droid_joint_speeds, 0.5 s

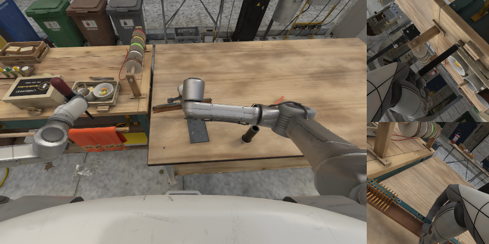R joints 49 29 -72 109 19 -81 76, 594 3 97, -1 0 -100, 98 19 -1, 0, tips 18 42 121, 19 60 123, 7 49 67, -11 46 60. L joints 18 89 -70 127 -48 -65 38, 520 458 235, 70 71 -10, -70 71 11, 0, tips 23 -66 114, 22 -45 69, 6 -43 69, -11 -39 64. Torso joints 760. Base. Head 0 58. Camera 124 2 684, 53 0 -85, 0 -100 0

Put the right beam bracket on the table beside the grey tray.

[-0.07, -0.04, -0.06, -0.35, -0.08, 0.32, -0.04, 1.00, 0.000, 0.000, 0.000, 0.000, 0.000, 0.000, 0.000, 0.000, 0.000, 0.000, 0.000, 0.000, 0.00, 0.00, 0.00, 0.00, 0.00, 0.00, 0.00, 1.00, 0.000, 0.000, 0.000, 0.000, 0.000, 0.000, 0.000, 0.000, 0.000, 0.000, 0.000, 0.000, 0.000, 0.000, 0.000, 0.000, 0.00, 0.00]
